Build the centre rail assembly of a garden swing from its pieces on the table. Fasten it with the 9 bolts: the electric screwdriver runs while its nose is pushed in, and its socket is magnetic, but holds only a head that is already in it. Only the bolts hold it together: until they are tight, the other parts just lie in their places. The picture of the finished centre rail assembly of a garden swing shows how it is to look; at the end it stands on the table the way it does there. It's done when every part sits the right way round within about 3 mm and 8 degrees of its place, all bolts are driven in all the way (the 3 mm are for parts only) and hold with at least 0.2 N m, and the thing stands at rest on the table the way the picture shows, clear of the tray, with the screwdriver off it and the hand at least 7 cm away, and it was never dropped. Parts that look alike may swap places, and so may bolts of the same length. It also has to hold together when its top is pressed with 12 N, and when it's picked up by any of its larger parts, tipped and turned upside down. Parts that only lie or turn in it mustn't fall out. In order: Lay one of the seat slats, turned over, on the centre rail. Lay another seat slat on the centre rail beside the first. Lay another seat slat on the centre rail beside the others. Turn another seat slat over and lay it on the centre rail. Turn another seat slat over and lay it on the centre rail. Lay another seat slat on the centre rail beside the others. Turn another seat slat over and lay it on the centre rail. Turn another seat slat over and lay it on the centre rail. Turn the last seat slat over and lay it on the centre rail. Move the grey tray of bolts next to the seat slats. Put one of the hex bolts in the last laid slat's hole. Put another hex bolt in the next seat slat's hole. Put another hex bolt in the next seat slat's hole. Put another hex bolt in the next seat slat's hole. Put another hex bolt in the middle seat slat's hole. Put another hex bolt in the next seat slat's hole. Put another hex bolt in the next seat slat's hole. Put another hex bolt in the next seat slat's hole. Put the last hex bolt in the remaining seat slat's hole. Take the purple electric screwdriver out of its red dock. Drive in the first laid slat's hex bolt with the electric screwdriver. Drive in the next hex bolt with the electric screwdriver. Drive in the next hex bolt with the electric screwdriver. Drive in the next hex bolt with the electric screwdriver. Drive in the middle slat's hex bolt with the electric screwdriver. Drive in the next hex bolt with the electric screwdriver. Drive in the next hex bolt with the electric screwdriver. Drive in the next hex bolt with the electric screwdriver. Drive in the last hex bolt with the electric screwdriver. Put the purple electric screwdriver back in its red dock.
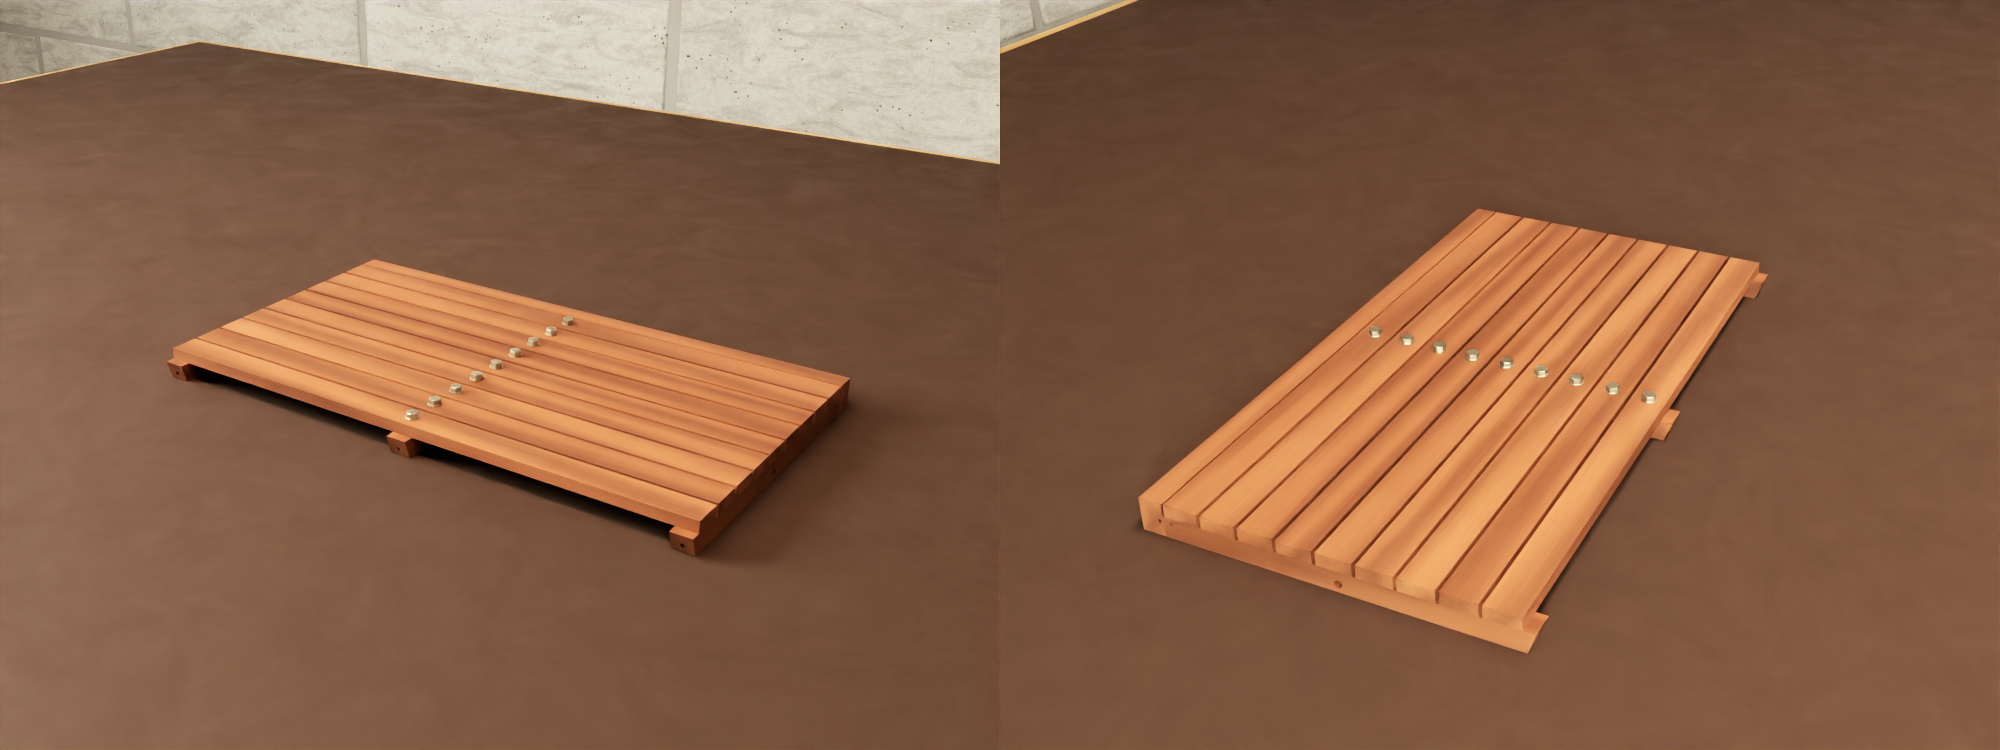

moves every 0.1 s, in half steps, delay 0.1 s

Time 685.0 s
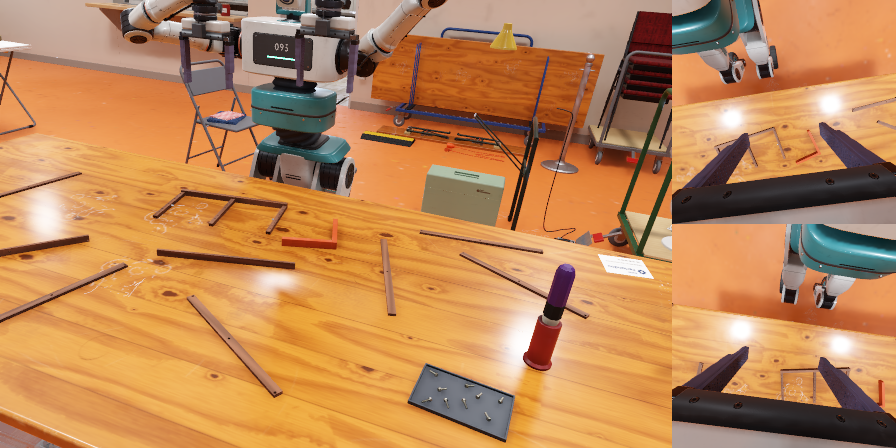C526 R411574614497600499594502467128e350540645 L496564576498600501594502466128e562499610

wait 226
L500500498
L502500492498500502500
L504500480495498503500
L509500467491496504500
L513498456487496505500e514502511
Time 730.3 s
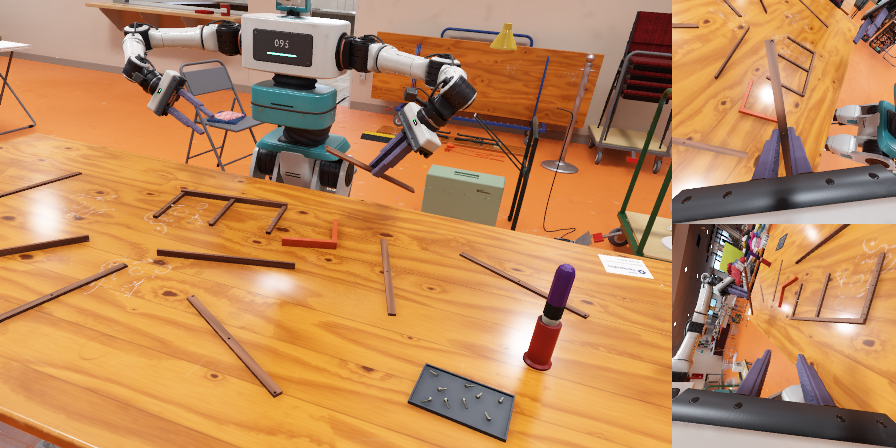C526 R411601601586543472453588494047e333554692 L525602535440577520473457586015e574551593

R528492485501504465500 L402480539526482522500e512506511
R528492485501504464493 L402482539527482520500
R528492485501504464500 L404482539527484520500
R530492486501502465496 L406484540528486520500
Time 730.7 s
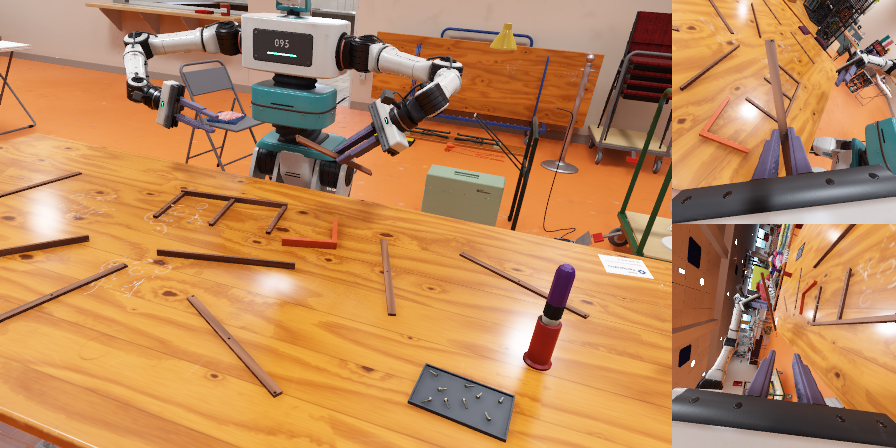C526 R418599598593519469480598497031e334561689 L502597543426563525470436571015e577552595

R532492484502502472500 L409488544527486518500
R538496483503502478500 L412494551527488518500
R541498482501502486500 L416498558527490518500
R542500482500500492500 L421502563525490515500e510512510
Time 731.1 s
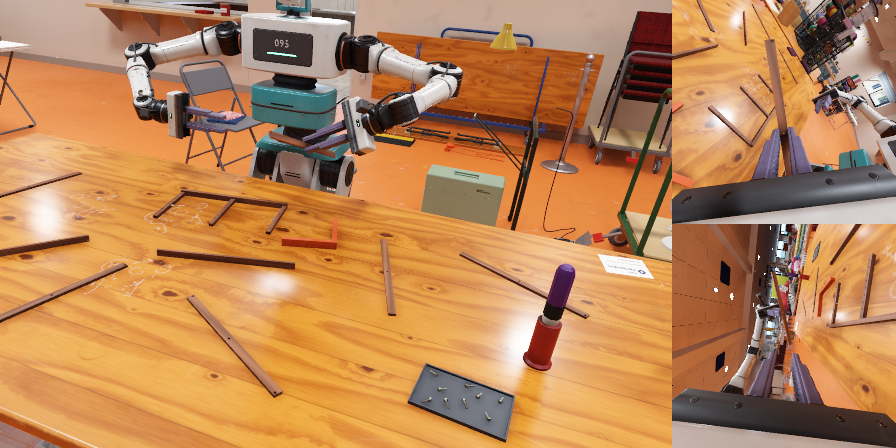C526 R426598594595500468499600499027e336569683 L482594554416546529474419553015e577556596

R535500487 L423502568525490515500
R524498493 L421502565525492515500
R513498495 L420504563525494515500
Re499494496 L419504565527494516500
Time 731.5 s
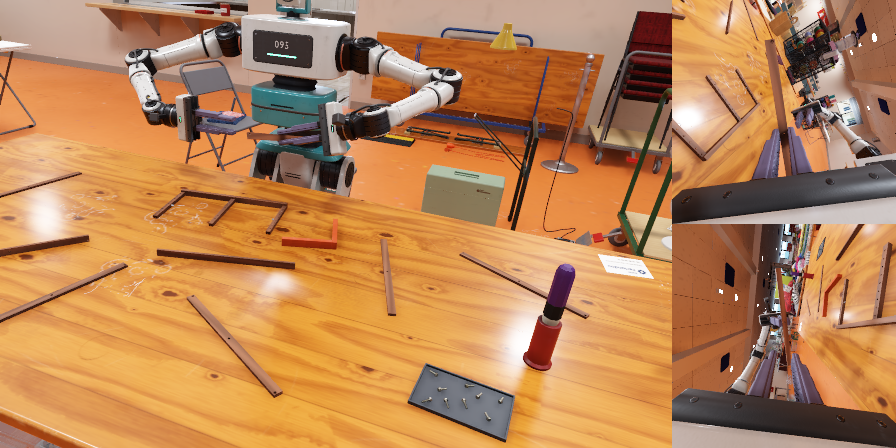C526 R433598591595498468502600498027e338573679 L464594568410530531481408534015e578560597

L421504563527496516500
L424506562526496514500e476532487
L431504557524496513500
L440502553522498511500
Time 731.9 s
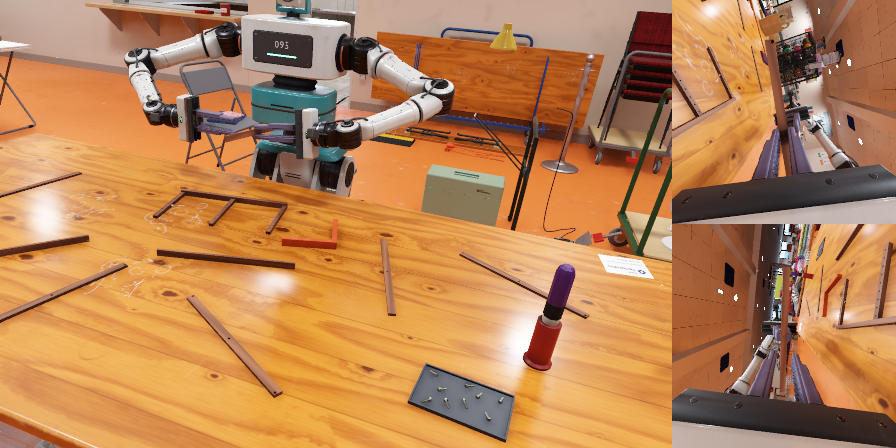C526 R433598591595498468502600499027e338573678 L447595582406512533492401513015e574567595

L453500541516500510500
L468502528511500506500
L483502515505500503500
L495500505
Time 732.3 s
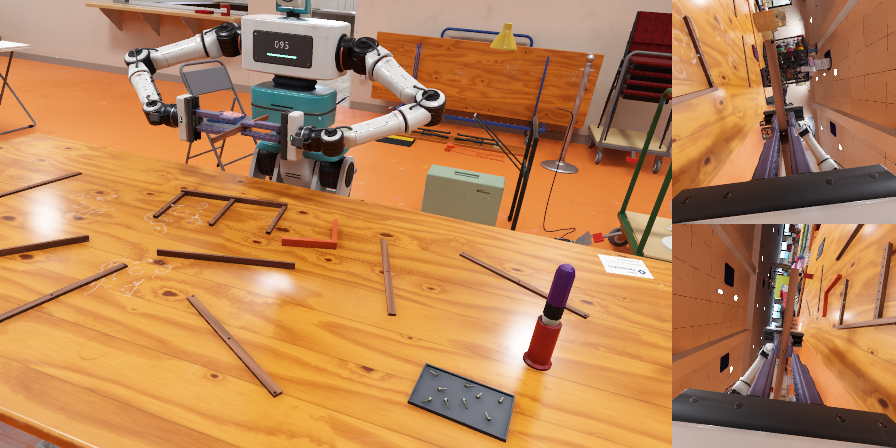C526 R433598591595498468502600499027e338573678 L437595589406503534498400501015e569574593

L500500502
hold
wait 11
R504500499
R514498493
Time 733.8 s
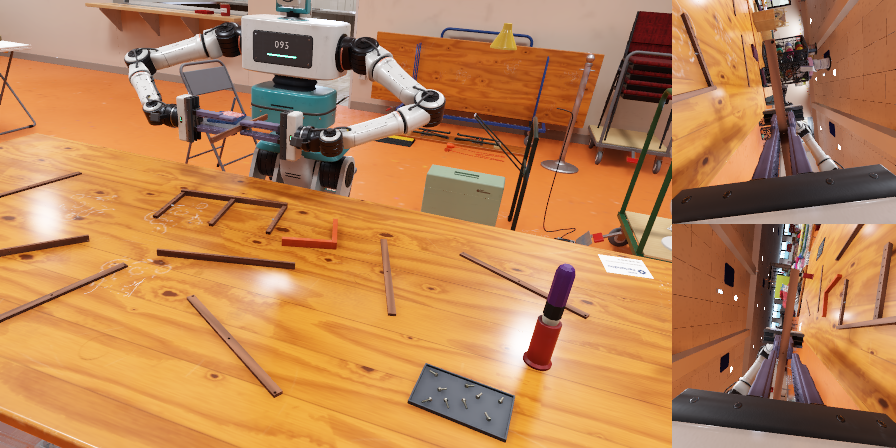C526 R433598591595498468502600499027e338573678 L437595590406502534498400501015e568575593

R523496488
R520498490
R516498493
R511498494
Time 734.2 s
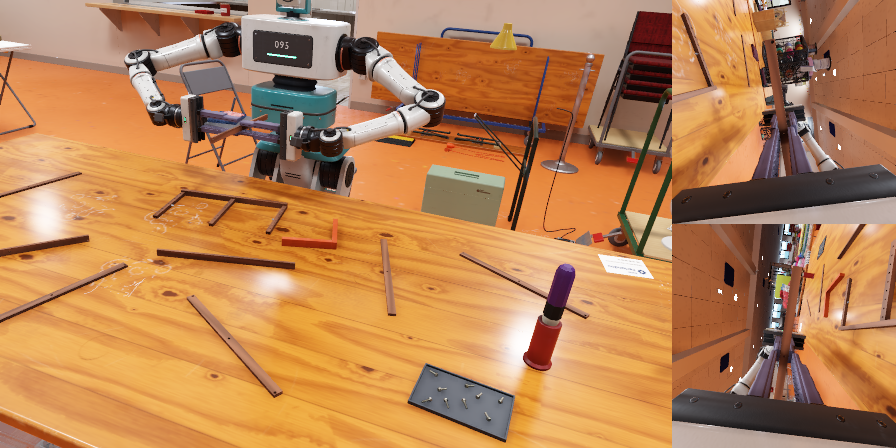C526 R437597589595498468502600498027e339574675 L437595590406502534498400501015e568575593

R509500496
R509502498
hold
R506500499
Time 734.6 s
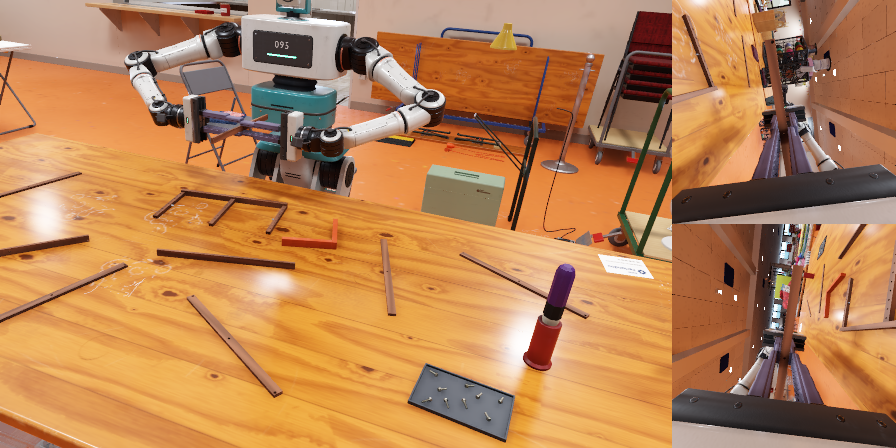C526 R439597588595498468502600498027e339574674 L437595589406502533498400502015e569575593

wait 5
R506500501500500500473
hold
hold
hold
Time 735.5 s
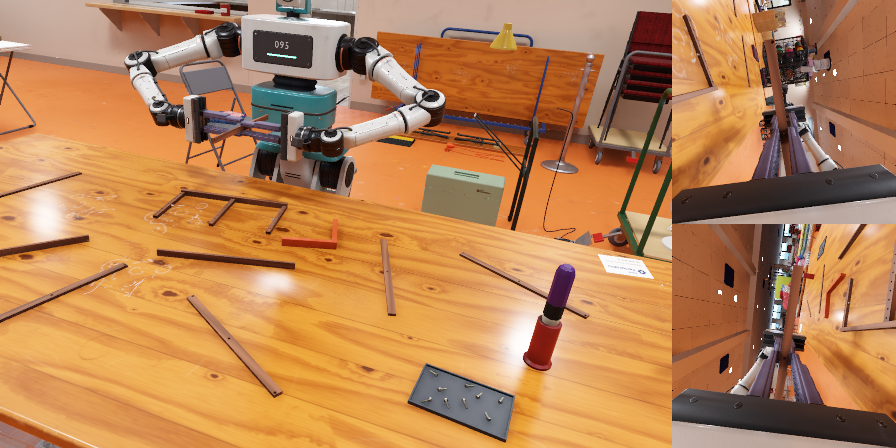C526 R439597588595498468502600498027e339574674 L438595589406502533498400501015e569574593

hold
hold
hold
hold
L495500503500500500500
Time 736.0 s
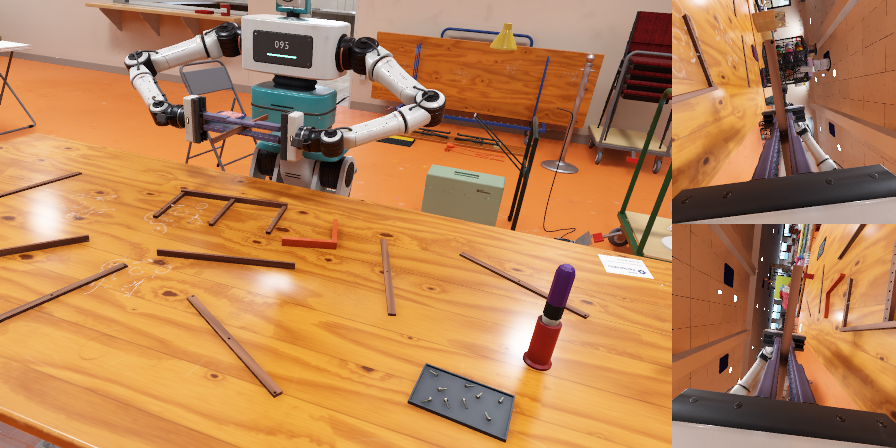C526 R439597588595498468502600498015e339574674 L438595589406502533498400501015e569575593

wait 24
L495500503500500500515
hold
hold
hold
hold
hold
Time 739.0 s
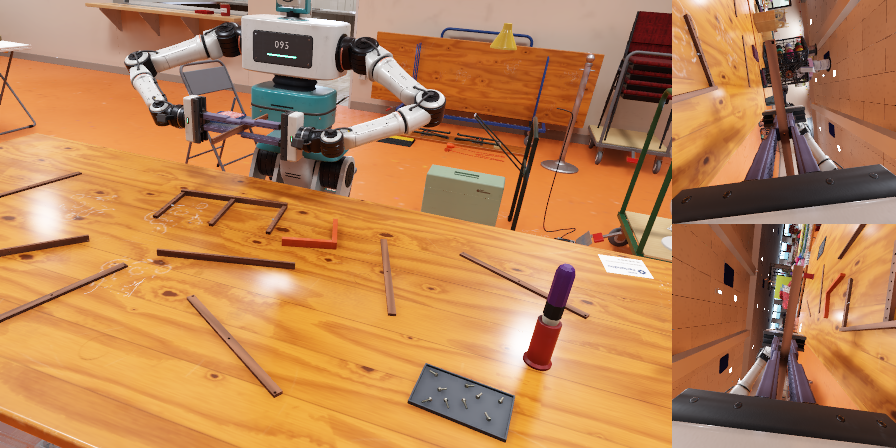C526 R439597588595498468501600499015e339574674 L438595589406502533498400501030e569575593

R500500500502500500500 L502500500
R489502502504500501500 L517500495
R477506503507500504500 L535502487498500498500
R475510501515500507500 L549504482496500497500
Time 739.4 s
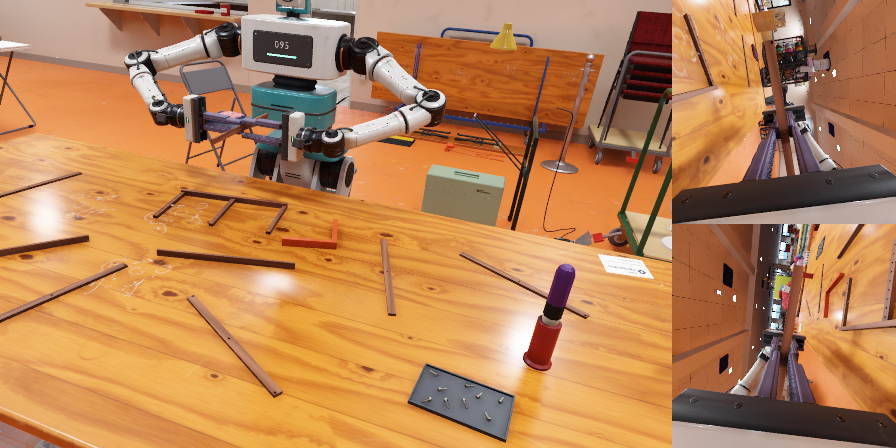C526 R438597589595499468501600500015e339574674 L439595589406502533498400501030e570574594

R483516494520502512500 L553504482493500494500
R495520487525502515500 L550504484488500487500
R502520482531502517500 L545504489483502482500
R504522480533506519500 L539506492478502477500
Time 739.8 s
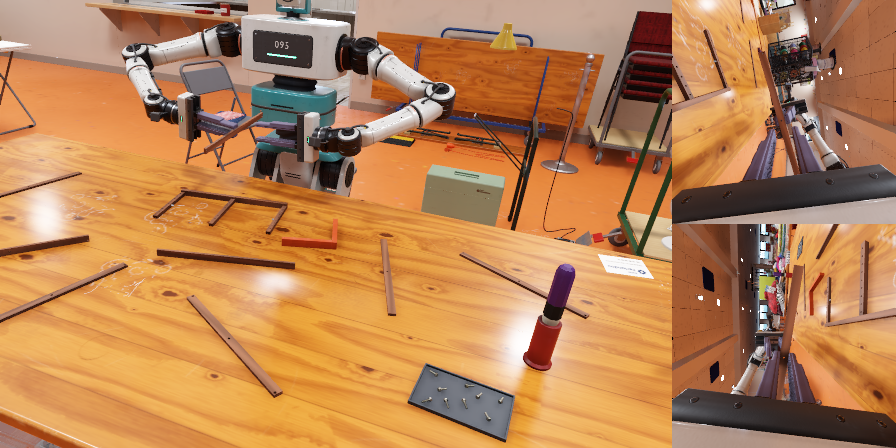C526 R434601588594511468493599515015e337567673 L450596585406509533492400506030e576569598

R504524480533508519500 L534506495475504474500
R506522483533508519500 L532506494475504472500
R504522480533508519500 L532508492475506472500
R502522480531510519500e518430451 L532506492475506472500
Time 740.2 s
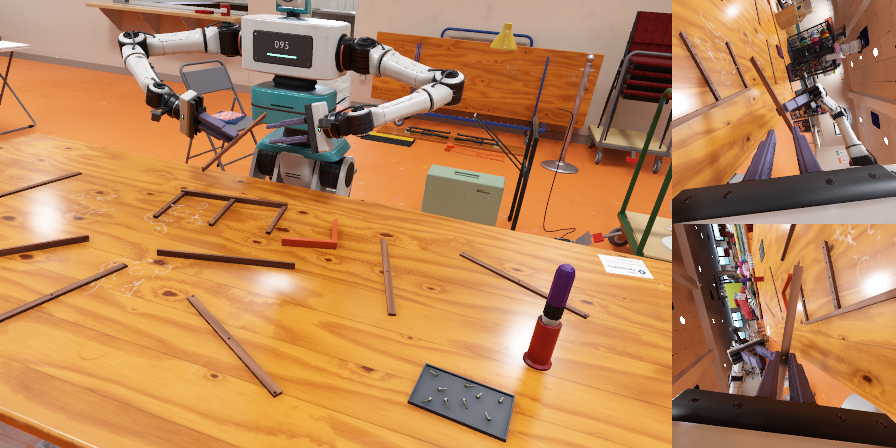C526 R435606584589532469481590539015e338556665 L458598584411533531474406524030e581560601

R500522480530512521500 L534506493475506472500
R500522482530512521500 L534508493475508472500
R502524482530514521500 L536510493477510471500
R502520482528516520500 L536506493477510471500
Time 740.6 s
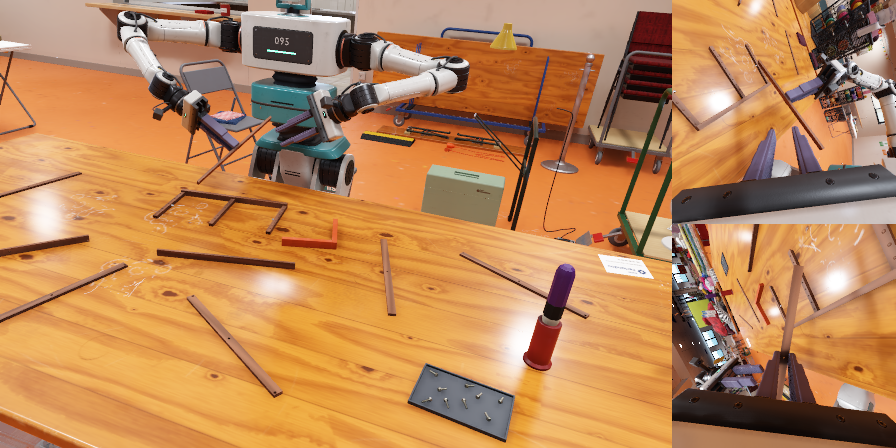C526 R435610580581552472473575561015e343541654 L466600583422556526457420543030e583552602

R499520484527516520500 L536506493479510473500
R499520484526516522500 L534506493479510473500
R500520482526518522500 L534504493479512471500
R502520482526520522500 L537504491480512469500
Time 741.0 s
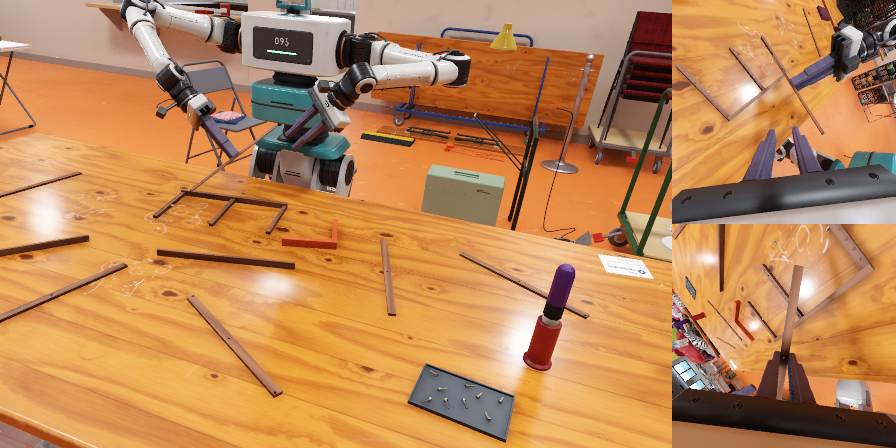C526 R435615576568569476471555578015e354526643 L474602581438576521446439558030e583548602

R499522484524520521500e577458465 L537504491480512469500
R500520482522520523500e572474470 L537502491481514472500e485486485
R500518482522520523500e563482470 L539500492484514470500
R500516482520522523500e562486468 L539500492484514470500
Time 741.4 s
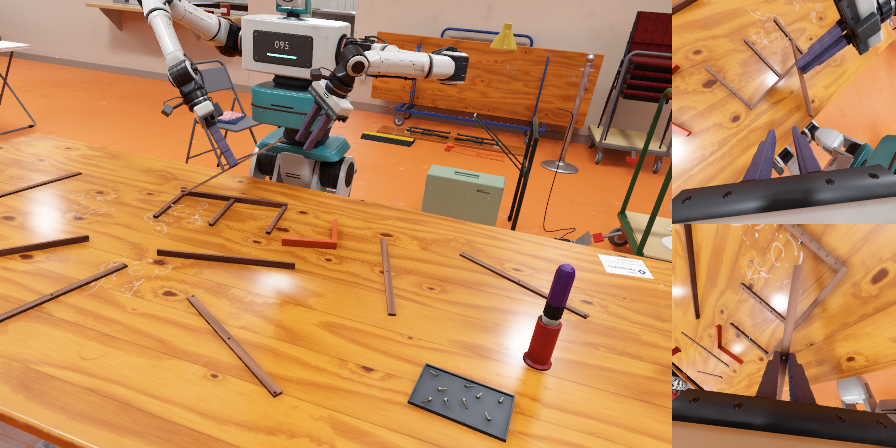C526 R435620572551584481477535591015e370517635 L482603579459590513441462571030e580546599

R499520484520524523500e559494469 L539504492484516470500
R499518484517524524500e557502471 L539502490484516468500
R499518484516524524500e555510473 L539500492486514469500
R497518483516524524500e555518473 L534500495489512473500
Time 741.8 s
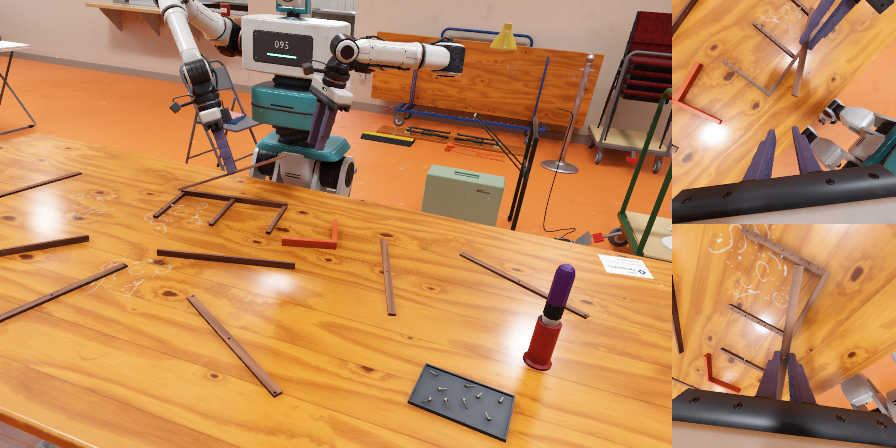C526 R435623568533594487489517598015e383516628 L491603577482598504444486581030e576541595

R497516483515524526500e553522472 L527498495492510478500
R497516483513524525500e552526474 L519498496495508485500
R497520485510522522500e548530477 L511500496496504491500
R498526489507516518500e537534481
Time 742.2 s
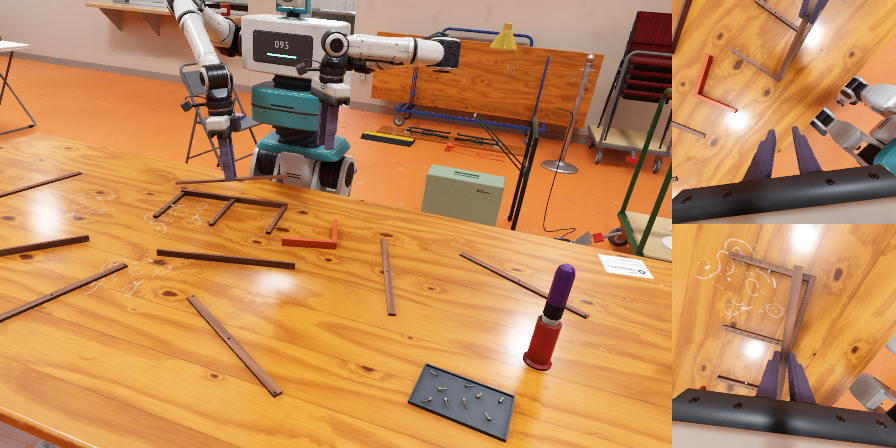C526 R435627565512599494506505600015e395521622 L498603576499600499449501586030e572538592

R500530492503512513500e522536484 L500500500500500498500
R501534494503506507500
R500532498502502502500e498534489
R500524500
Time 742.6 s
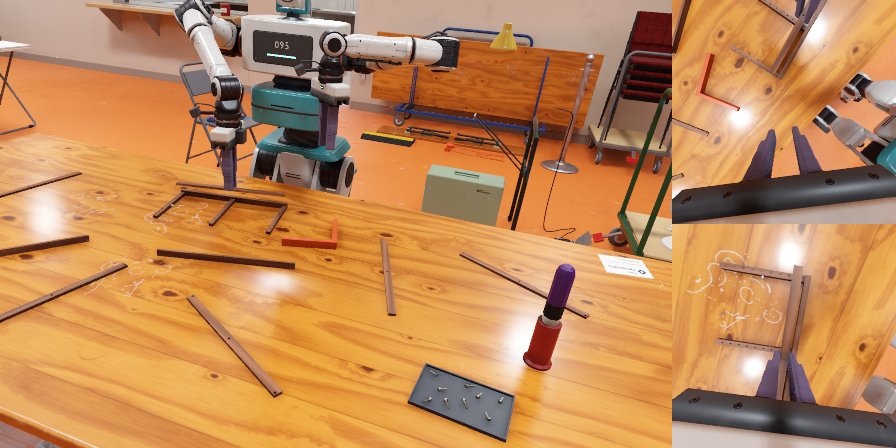C526 R435633563502600498515502599015e401529618 L498603576501600498450502586030e571538592

R498514500e492516498
hold
hold
hold
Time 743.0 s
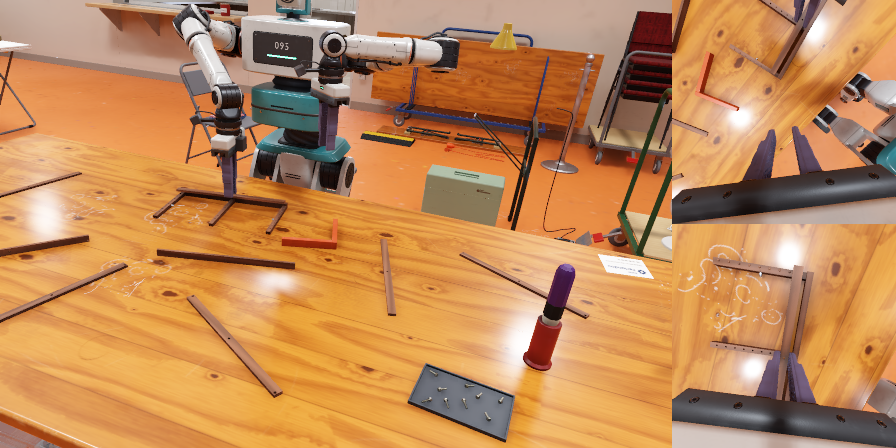C526 R435637563502600498515502599015e400533618 L498603576501600498450502586030e571539592

hold
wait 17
R502502500
R503506505
R504510509e492508498
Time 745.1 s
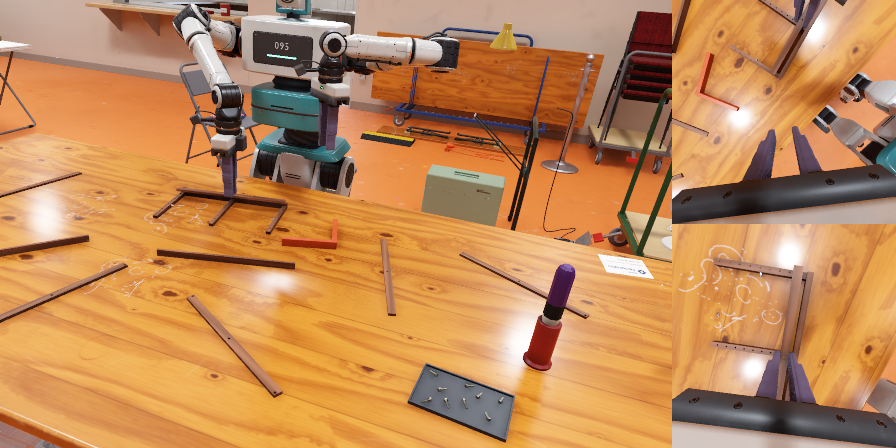C526 R435637563502600498515502599015e400533618 L498603576501600498450502586030e571538592

R503510507
R501510506e490512498
R499510504
R500506502e492512498
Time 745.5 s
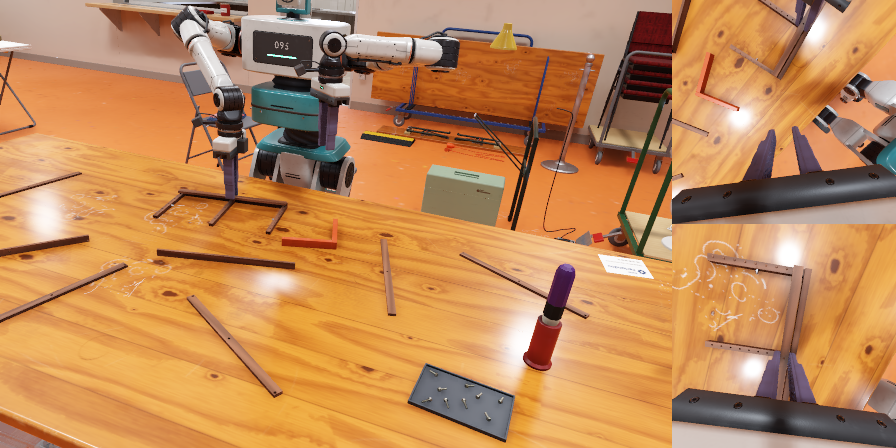C526 R435639564502600498515502599015e398535617 L498603576501600498450502586030e571538592

R500504500
Re492510498
hold
hold
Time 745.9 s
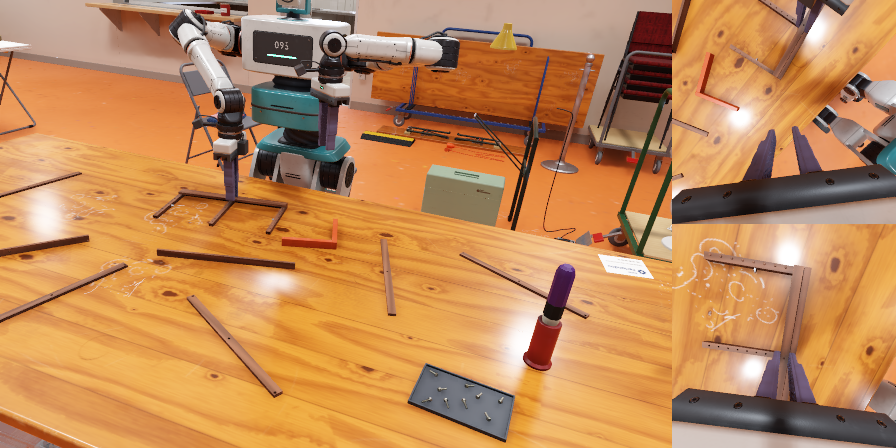C526 R435640565501600498515502599015e396537617 L498603576501600498450502586030e571538592

hold
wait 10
R500498500
R500498502
R500500502
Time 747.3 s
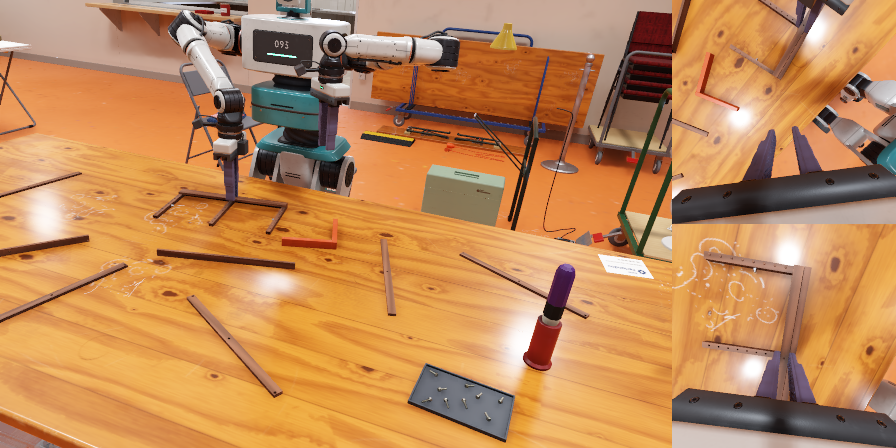C526 R435640565502600498515502599015e396537617 L498603576501600498450502586030e572538592

R500502500
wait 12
R500500500
R500498500500500500515
R500498500500502500506
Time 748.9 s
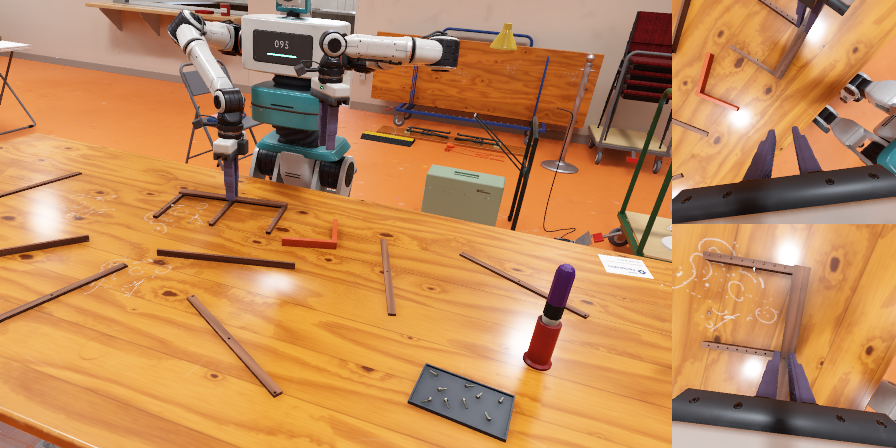C526 R435640565502600498515502599015e396537617 L498603576501600498450502586030e572538592

hold
hold
hold
hold
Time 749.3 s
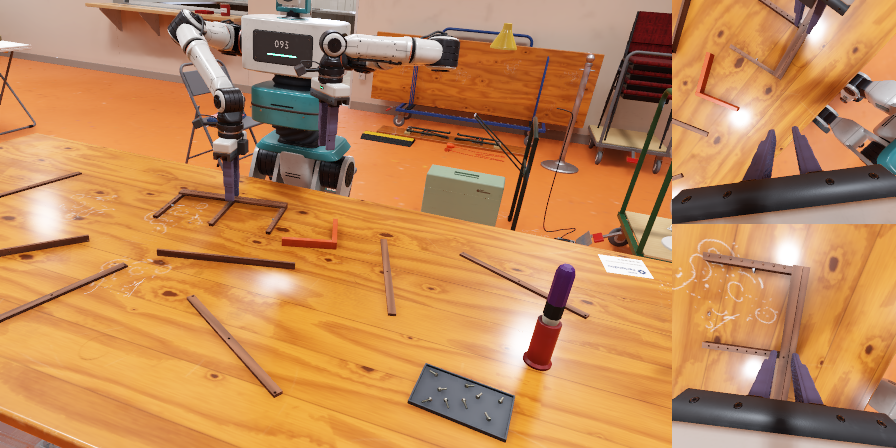C526 R435640565502600498516502599021e396537617 L498603576501600498450502586030e572538592

R500500500500498500510
R500488500
R500472500500500500523
R498464500
